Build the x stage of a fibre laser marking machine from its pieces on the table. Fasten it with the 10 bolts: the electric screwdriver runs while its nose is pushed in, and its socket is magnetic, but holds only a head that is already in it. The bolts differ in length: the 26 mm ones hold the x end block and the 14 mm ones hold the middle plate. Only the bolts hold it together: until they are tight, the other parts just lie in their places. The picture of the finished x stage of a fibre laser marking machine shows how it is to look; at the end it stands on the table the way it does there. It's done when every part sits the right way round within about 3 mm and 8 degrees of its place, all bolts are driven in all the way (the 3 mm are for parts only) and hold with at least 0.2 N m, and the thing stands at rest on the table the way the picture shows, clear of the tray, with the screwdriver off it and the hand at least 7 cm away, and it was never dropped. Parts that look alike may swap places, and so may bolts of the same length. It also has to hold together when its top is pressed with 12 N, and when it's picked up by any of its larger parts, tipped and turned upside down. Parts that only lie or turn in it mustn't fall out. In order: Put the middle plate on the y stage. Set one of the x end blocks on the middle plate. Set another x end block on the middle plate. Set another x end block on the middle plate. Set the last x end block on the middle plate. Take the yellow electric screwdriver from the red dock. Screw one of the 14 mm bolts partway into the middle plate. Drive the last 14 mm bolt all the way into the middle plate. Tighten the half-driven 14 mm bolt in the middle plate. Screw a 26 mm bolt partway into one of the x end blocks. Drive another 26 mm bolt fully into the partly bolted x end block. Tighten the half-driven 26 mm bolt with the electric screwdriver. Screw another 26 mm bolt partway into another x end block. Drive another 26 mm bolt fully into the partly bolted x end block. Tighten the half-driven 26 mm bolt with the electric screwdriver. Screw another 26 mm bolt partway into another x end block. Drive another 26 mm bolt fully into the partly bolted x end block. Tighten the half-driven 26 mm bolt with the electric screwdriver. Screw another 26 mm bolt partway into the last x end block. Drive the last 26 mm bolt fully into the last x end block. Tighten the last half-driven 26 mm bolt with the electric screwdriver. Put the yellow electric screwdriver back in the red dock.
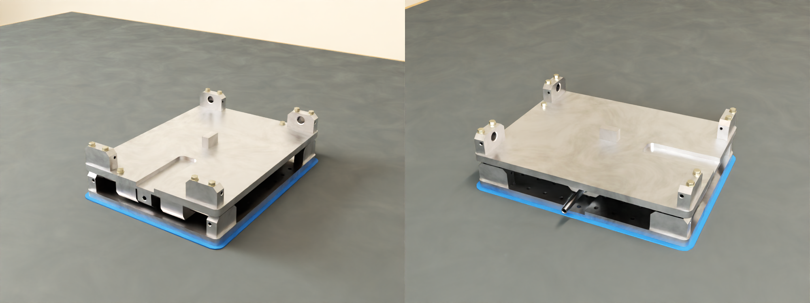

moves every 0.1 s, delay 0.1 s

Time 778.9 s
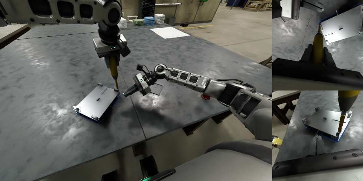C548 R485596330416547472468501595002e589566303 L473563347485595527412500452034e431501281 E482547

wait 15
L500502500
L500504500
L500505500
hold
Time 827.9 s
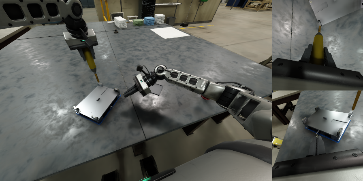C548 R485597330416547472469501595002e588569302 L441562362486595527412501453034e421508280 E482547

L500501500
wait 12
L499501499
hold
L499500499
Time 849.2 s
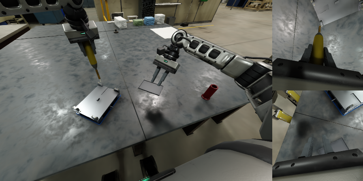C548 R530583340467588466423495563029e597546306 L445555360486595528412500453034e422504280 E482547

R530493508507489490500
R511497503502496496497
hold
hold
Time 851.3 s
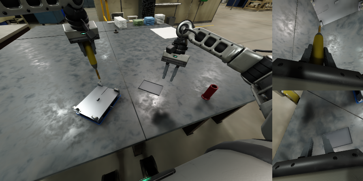C548 R540581343481594470415500553030e597544306 L445555361486595528412500453034e422504280 E482547

hold
hold
hold
hold
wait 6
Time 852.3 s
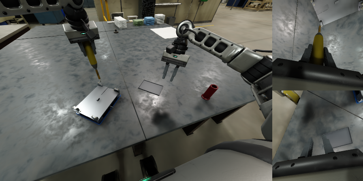C548 R541581343481594470415500553030e597544306 L445555361486595528412500453034e422504280 E482547

hold
hold
hold
hold
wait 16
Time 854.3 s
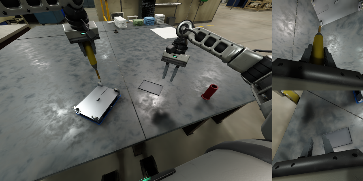C548 R541581343481594470415500553030e597544306 L445555361486595528412500453034e422504280 E482547

hold
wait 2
L500499499
L501501496
L502502494
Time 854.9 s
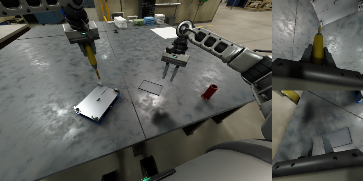C548 R541581343481594470415500553030e597544306 L445556360486595528412500453034e422504279 E482547

L501503495
L500502498
L500502500
L500501500e503498500
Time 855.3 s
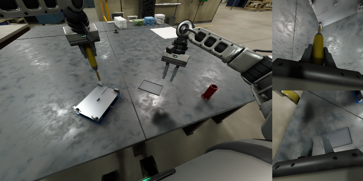C548 R541581343481594470415500553030e598544306 L445557359486595528412500453034e421504279 E482547

L500501500
L500500500
L500501499
L500501499
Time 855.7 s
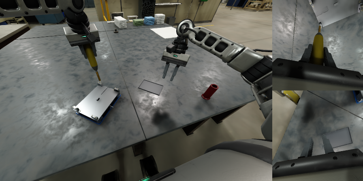C548 R541580343481594470415500553030e597544306 L445557359486595528412500453034e421503279 E482547

hold
hold
hold
hold
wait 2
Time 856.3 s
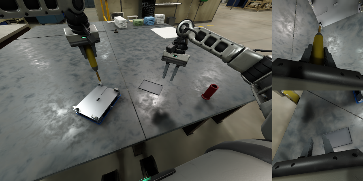C548 R541580343481594470415500553030e597544306 L445558359486595528412500453034e421504279 E482547

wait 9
L500500500
L500502500
L500505500
L500506500
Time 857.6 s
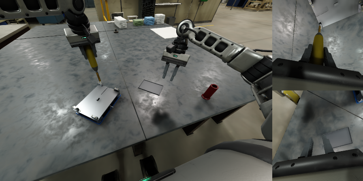C548 R541580343481594470415500553030e597544306 L445559359486595528412500453034e421504279 E482547

L500505500
L500504500
L501503500
L500502500
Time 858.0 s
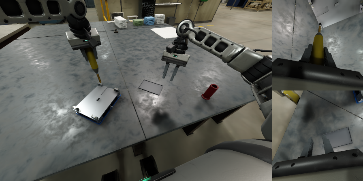C548 R541580343481594470415500553030e597544306 L445561359486595528412500453034e421505279 E482547

L500501500
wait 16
L500502500
L500503500
L500505500
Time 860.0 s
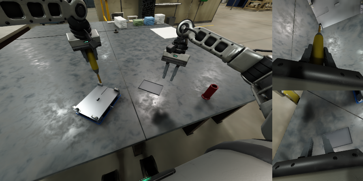C548 R540580343481594470415500553030e597544306 L445562359486595528412501453034e420506280 E482547

L500506500
hold
hold
hold
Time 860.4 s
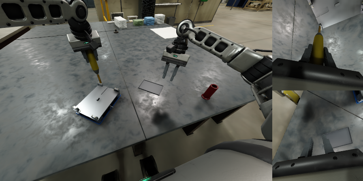C548 R540580343481594470415500553030e597544306 L445563359485595528412500453034e420506280 E482547

hold
hold
hold
hold
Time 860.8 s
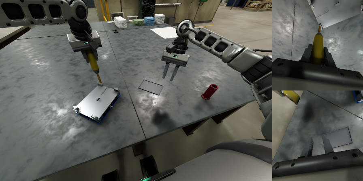C548 R540580343481594470415500553030e597544306 L445563359485595528412501453034e420506280 E482547

hold
hold
hold
L500504500
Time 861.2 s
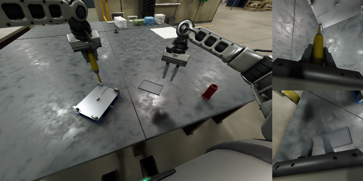C548 R540580343481594470415500553030e597544306 L445563359485595528412501453034e420506280 E482547

hold
L500504501
hold
L500504500
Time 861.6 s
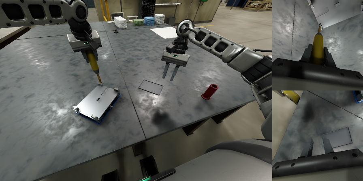C548 R540580343481594470415500553030e597544306 L445563359486595528412500453034e420506280 E482547

hold
hold
hold
hold
